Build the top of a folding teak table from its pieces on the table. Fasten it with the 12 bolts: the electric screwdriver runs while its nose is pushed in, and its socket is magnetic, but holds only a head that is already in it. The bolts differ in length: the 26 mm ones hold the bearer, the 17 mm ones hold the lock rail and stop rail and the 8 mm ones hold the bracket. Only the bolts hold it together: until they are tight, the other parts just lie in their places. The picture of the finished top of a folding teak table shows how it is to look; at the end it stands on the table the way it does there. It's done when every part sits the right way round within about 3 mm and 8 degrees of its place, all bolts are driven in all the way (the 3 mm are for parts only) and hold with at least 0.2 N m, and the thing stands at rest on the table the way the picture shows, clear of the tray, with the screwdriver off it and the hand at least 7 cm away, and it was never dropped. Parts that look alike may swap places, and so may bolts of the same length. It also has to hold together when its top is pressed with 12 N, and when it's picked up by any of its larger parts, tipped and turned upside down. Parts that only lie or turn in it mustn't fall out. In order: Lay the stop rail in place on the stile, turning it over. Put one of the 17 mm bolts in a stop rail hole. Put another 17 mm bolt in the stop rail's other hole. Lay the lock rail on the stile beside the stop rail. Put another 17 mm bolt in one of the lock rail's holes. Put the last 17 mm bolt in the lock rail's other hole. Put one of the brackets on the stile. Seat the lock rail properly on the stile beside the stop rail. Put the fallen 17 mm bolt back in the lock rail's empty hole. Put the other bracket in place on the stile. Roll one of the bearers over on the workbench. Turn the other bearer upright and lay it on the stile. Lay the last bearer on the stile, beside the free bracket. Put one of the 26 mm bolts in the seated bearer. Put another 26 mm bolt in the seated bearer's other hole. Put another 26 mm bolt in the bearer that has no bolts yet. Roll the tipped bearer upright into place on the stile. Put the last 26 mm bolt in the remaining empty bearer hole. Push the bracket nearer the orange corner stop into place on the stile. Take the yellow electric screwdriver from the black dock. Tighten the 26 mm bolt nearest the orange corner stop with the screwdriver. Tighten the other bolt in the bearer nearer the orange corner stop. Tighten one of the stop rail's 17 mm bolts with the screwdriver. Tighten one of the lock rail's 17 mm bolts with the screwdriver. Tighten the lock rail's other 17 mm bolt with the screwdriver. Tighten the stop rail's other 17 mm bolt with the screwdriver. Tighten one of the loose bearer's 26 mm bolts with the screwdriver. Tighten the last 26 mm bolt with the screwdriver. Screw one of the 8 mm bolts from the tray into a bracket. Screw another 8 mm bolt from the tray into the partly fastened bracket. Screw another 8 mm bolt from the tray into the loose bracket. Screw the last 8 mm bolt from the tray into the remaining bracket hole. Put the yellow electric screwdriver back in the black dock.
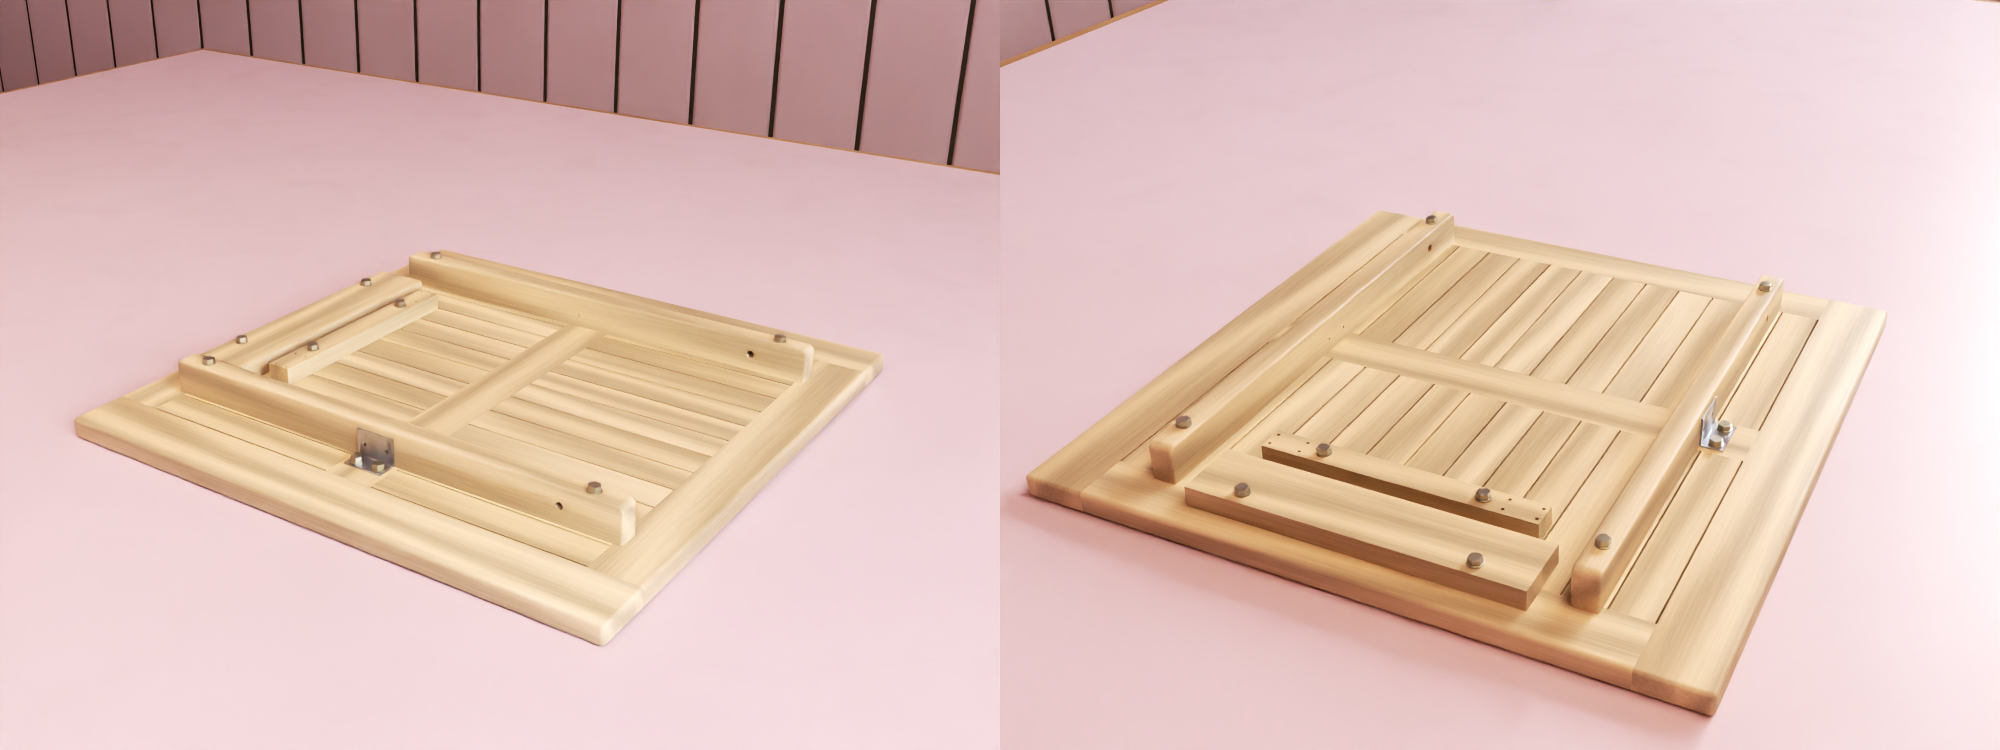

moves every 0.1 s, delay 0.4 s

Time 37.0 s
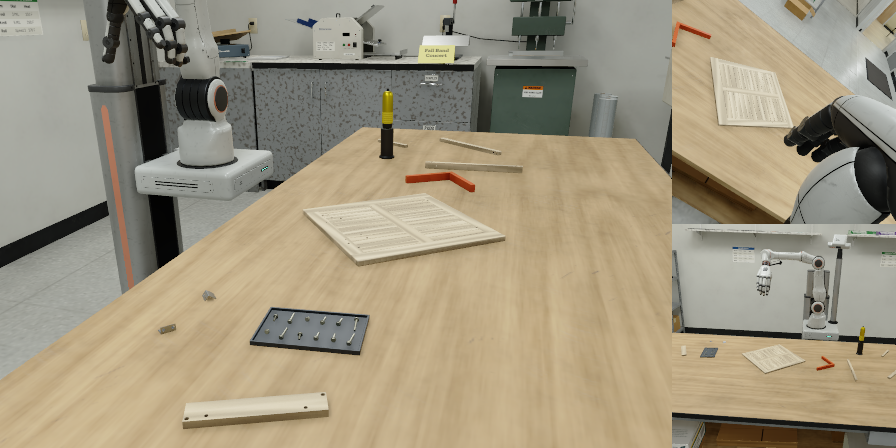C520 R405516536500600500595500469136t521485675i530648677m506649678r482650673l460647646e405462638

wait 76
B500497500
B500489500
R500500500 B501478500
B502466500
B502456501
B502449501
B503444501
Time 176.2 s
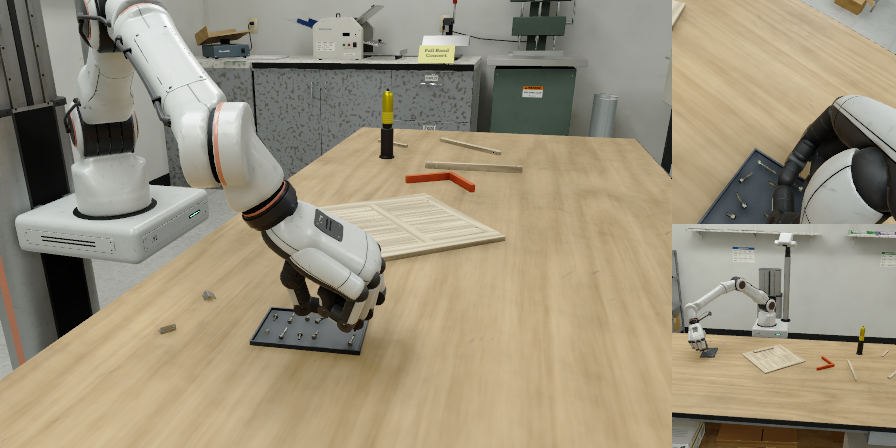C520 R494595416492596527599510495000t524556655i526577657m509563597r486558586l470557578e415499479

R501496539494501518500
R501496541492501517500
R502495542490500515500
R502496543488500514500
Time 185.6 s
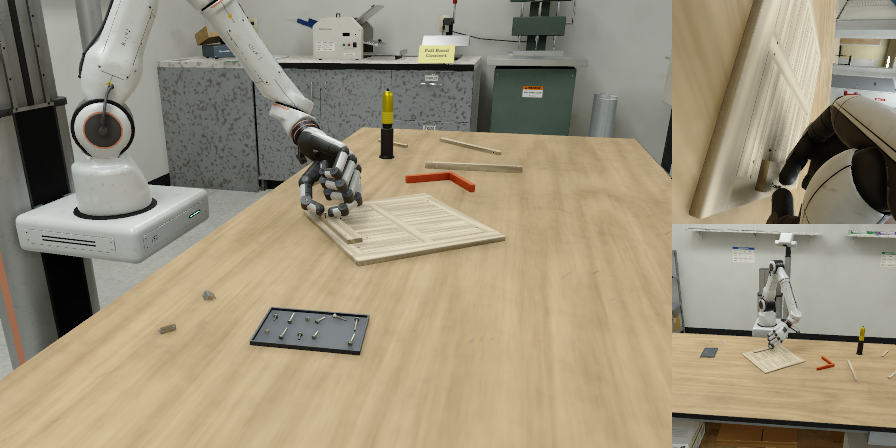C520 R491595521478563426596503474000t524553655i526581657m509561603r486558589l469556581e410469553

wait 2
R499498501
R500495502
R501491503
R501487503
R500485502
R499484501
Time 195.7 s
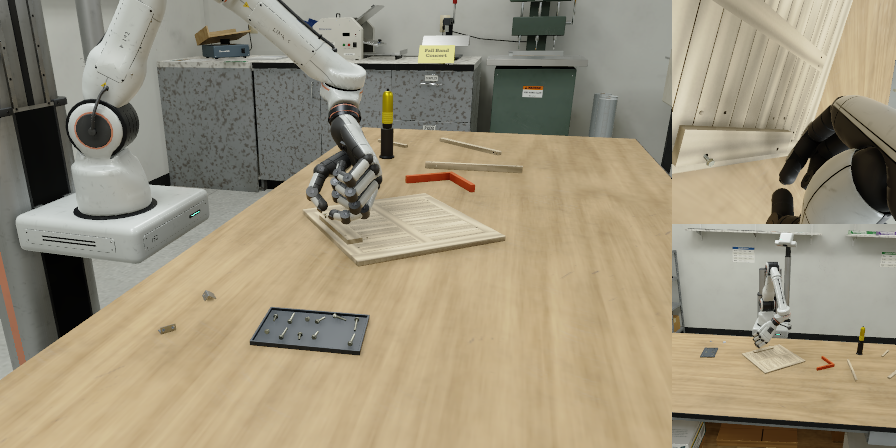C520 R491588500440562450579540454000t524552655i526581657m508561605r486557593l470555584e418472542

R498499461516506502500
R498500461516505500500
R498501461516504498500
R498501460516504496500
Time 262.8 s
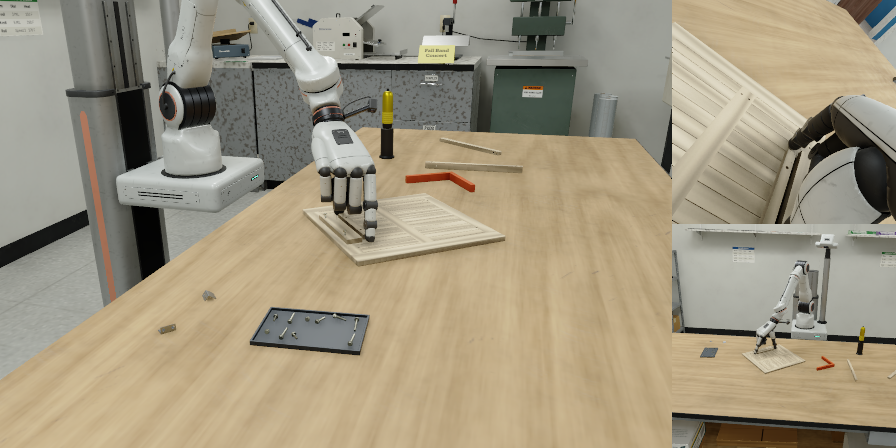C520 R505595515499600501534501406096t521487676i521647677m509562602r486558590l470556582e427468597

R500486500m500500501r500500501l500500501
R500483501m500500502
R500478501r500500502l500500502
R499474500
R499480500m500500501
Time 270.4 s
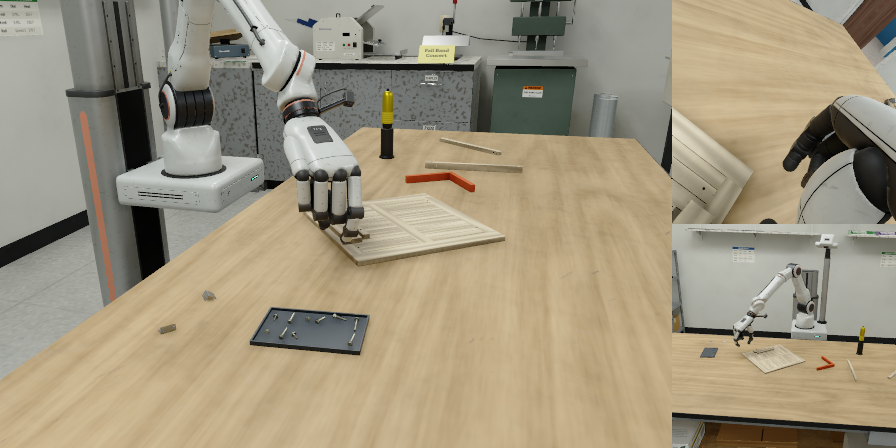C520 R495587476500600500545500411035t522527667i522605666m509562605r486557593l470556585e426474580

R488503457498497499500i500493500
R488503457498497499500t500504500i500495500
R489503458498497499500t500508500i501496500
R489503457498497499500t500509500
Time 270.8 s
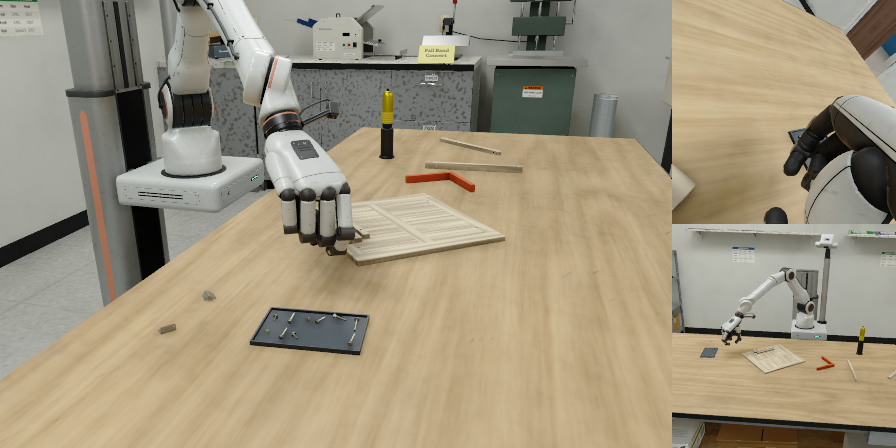C520 R490589456500600499550499413021t524535656i525592657m509562605r486557593l470556585e427482568

R490503461498497499500t500499499i500498499
R490502465498497499500t500500499i500496498m500500498r500500498l500500498
R493501473t501502498i501494497m500499495r500500496l500500496
R496500482499499499500r500500496l501500496
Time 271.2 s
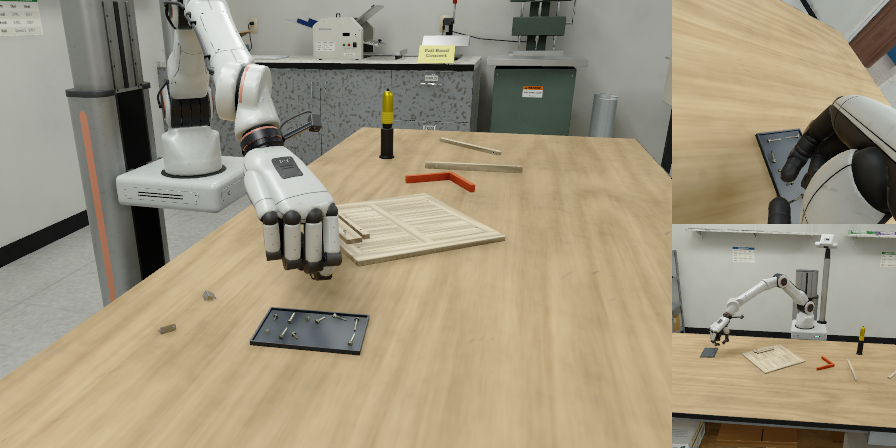C520 R485591437501600499554498416008t524544655i525584657m509562605r486557593l470556585e427494555

R498499491t500504499m500500495r500500496l501501496
R498499497t500503500i500499500m500500495r500500496l501501496
Rt500502500r500500496
Rt500501502i499506503m500500503r500500503l500499502
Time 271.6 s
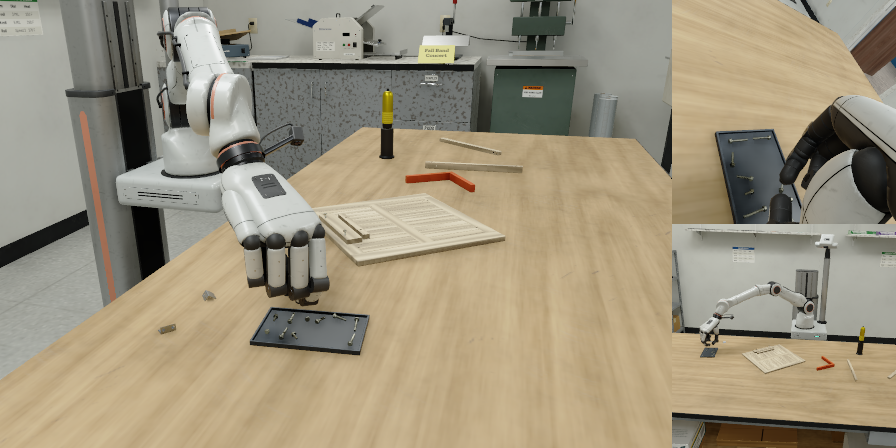C520 R481592422501600498558498418004t524546654i526581656m509562604r486557592l470556584e426509544

R500498501t499500502r500499505l499499504
hold
Rm500500503r500500503l500499503
Rm500500503r499501503l500500503
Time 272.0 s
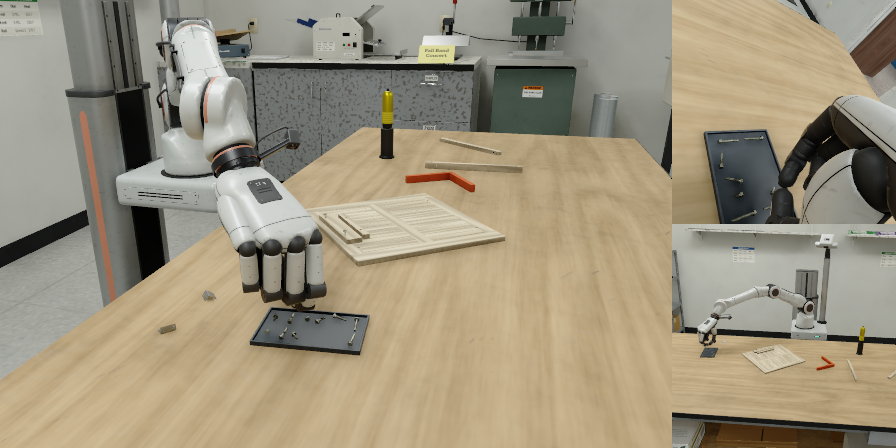C520 R480593419502600498558497419000t525551653i527577654m509561597r486557586l471557578e425512542

Rm500500503l500500503
Rm499501503
hold
hold
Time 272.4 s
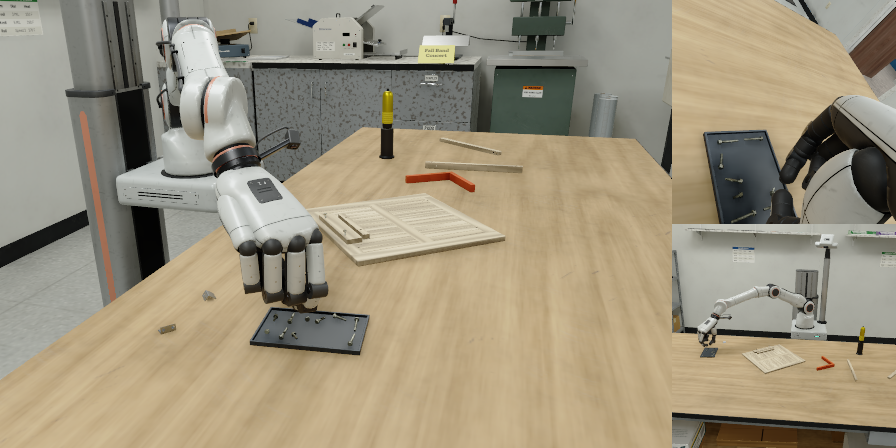C520 R480592419502600497558497419000t524551655i526582657m509561602r486556592l470555582e425512542

hold
hold
hold
hold
hold
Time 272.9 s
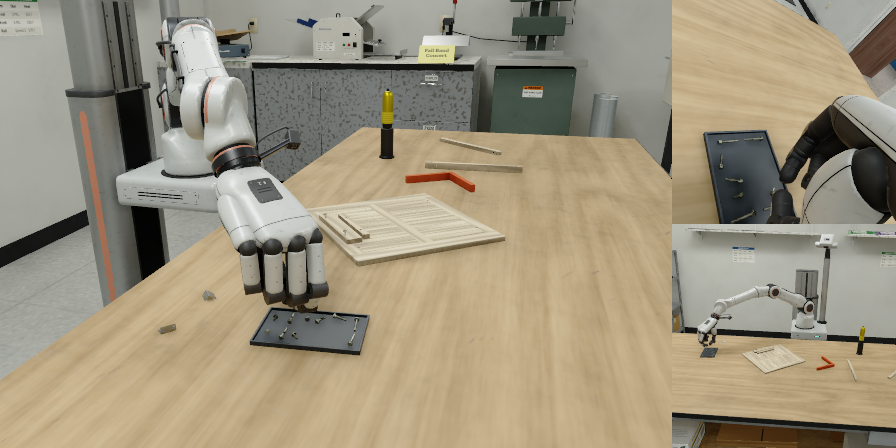C520 R480592419502600497558497419000t524551655i526583657m508562605r485557594l470556585e425512542

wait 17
R505502505
R512506510
R516509513
R516509513
R513510512
R508509508
R503508504499500499500
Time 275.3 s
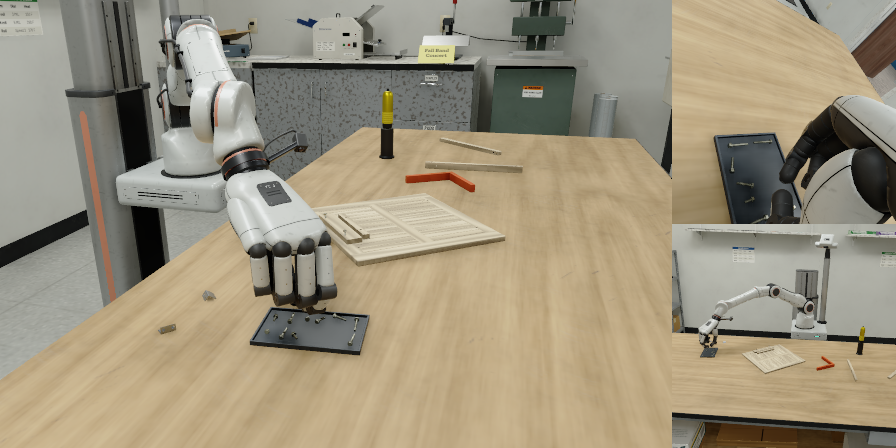C520 R484594421502600497558497419000t524551655i526583657m508562605r485557594l470556585e427511543

R501507502
R500504501
R500500501500500500500
hold
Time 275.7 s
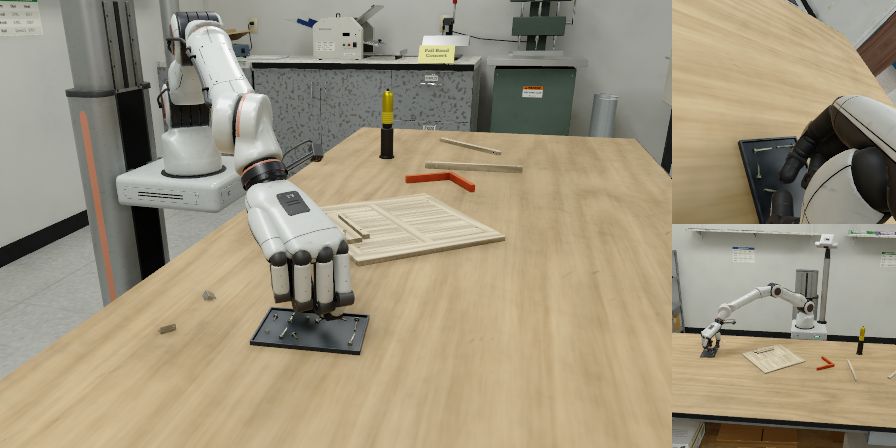C520 R489599425502600497558496419000t524551655i526583657m508562605r485557594l470556585e429509545

hold
hold
hold
R499499501
R499501501
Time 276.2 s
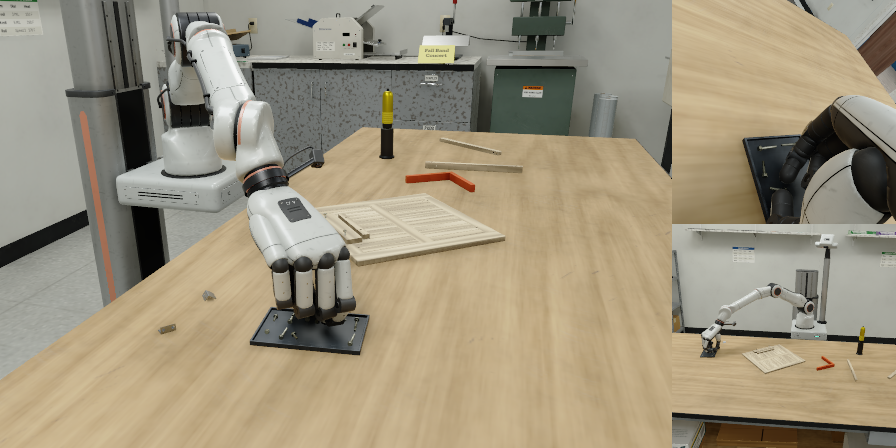C520 R489601425502600497558496419000t524551655i526583657m508562605r485557594l470556585e429510544

R499502501
R499502501
R499502501
R500502501
Ri499499500
R499502502
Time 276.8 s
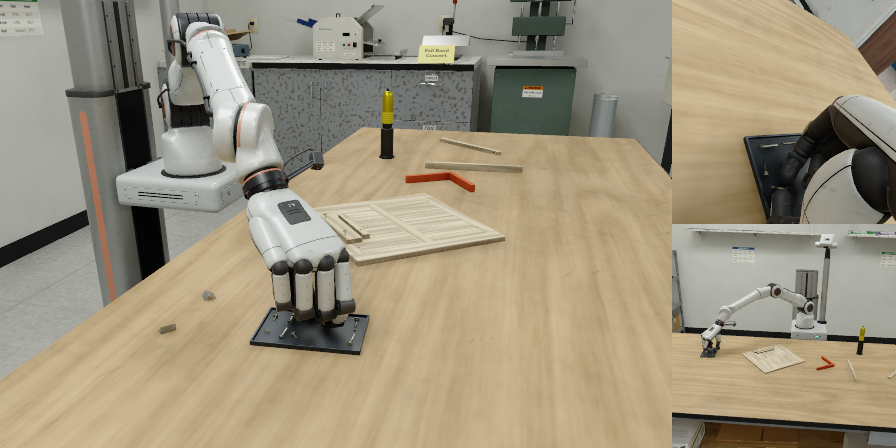C520 R489602425502600497558496419000t524551655i526583657m508562605r485557594l470556585e429510544

Rt500505500i500495500
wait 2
R500503502t500503500i500496500
Rt500503500i500496500
Rt500499500i500499500
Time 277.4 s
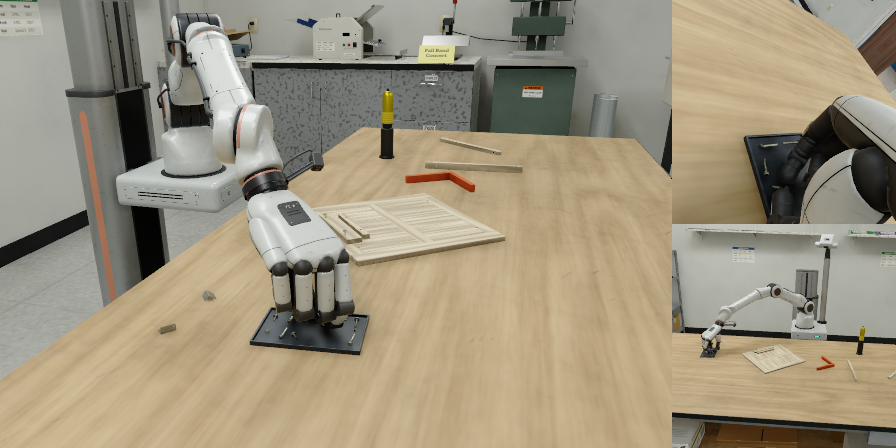C520 R489602425503600496558496419000t524552654i526582656m508562605r485557594l470556585e429510544

R499503502t500500499m500500499r500500499l500500499
Rt501502498i501497498m500500496r500500496l500500496
Rm500500495l501500496
Rm500500495r500500496l501501496
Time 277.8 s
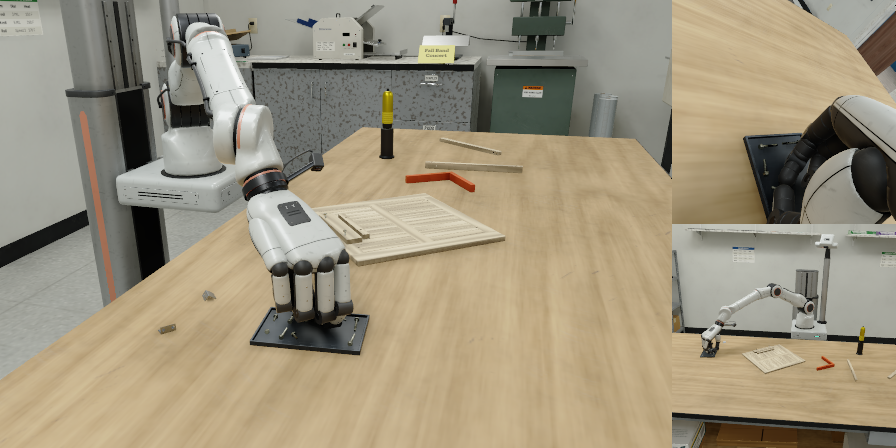C520 R489602425503600496558495419000t524557655i526578656m509562605r485557594l470556585e429510544

Rm500500496r500500496l501501496
R500500502m500500496r500501496
R500498502m500500496r500501496l500501497
R500494502m500500496r500501496l500501497
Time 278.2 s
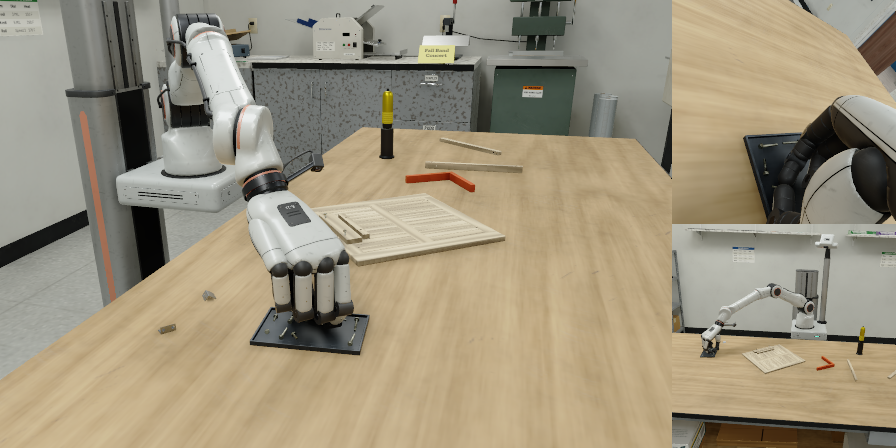C520 R489603425503600496558495419000t525557654i527577656m509562603r485557591l470556582e429510544

R500488501i500499500m500501497r500501497
R499484501r500502498
R499483501t500501500
R499486501
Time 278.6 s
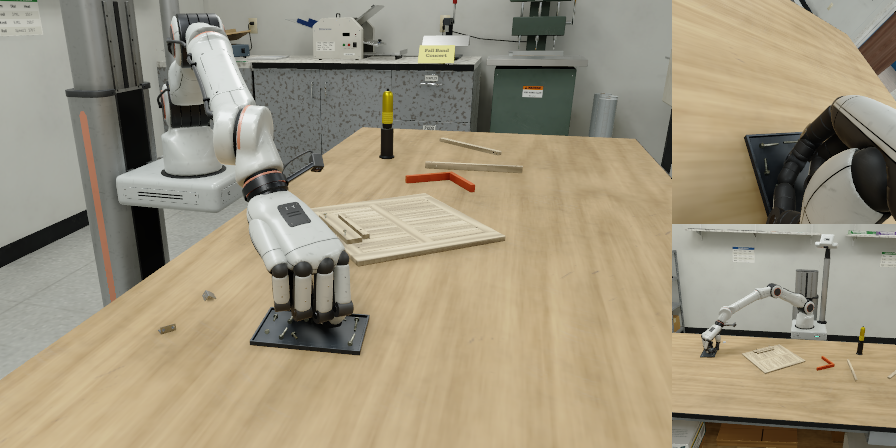C520 R489603425502600497558496419000t525558653i527576655m509562596r486558586l470557577e429510544

Rl500500501
hold
hold
hold
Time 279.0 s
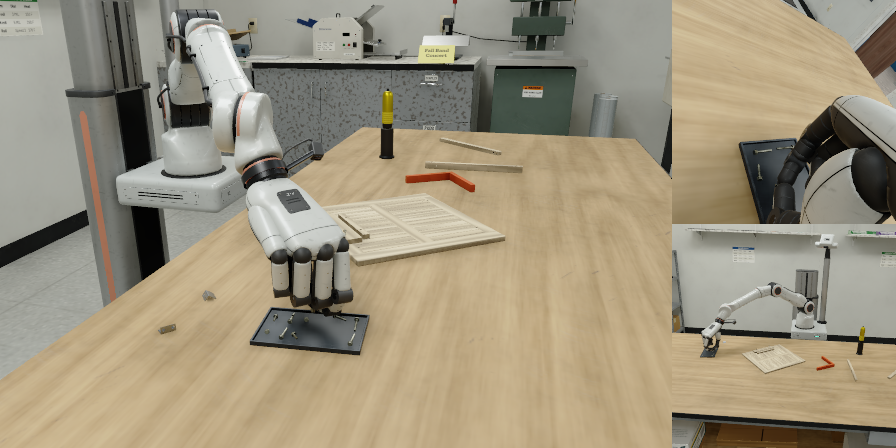C520 R489597425502600496558496419000t525558653i527576655m509563593r486559583l470558575e429508545

hold
hold
hold
hold
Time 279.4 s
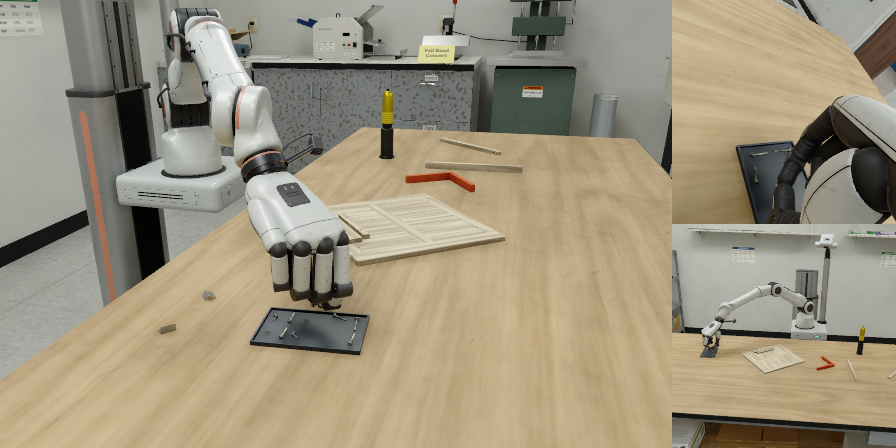C520 R489596425502600497558496419000t525558654i527576655m509563593r486560583l470558576e429508545

hold
hold
hold
hold
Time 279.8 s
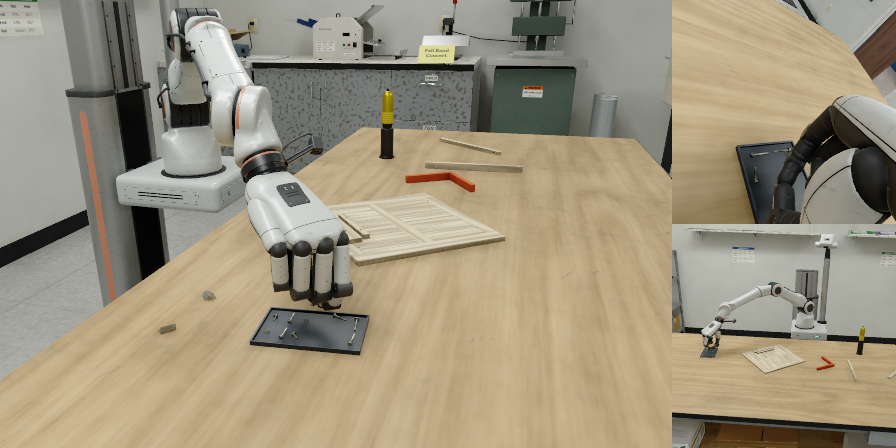C520 R489596425502600497558496419000t525558654i527576655m509563593r486560583l470558576e429508545

hold
hold
R500498502
R501497507500501500500
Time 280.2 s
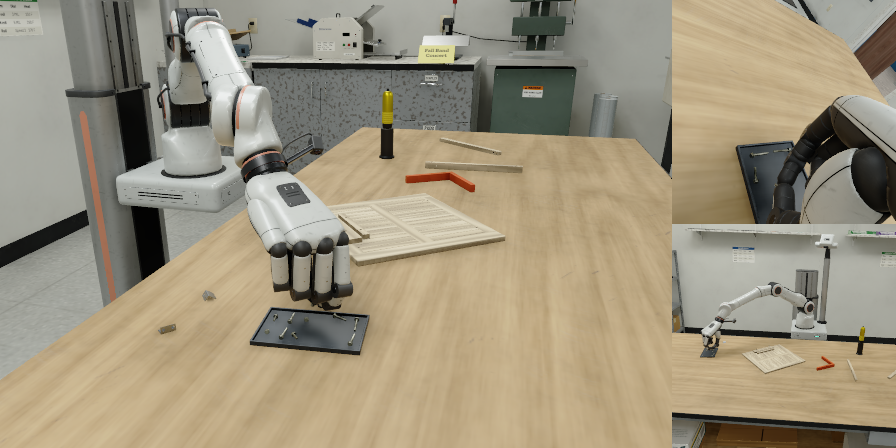C520 R489596425502600497558496419000t525558654i527576655m509563593r486560583l470558576e429508545

R503494515500503500500
R504491525500505500500
R505490534500507500500
R506491542500508501500
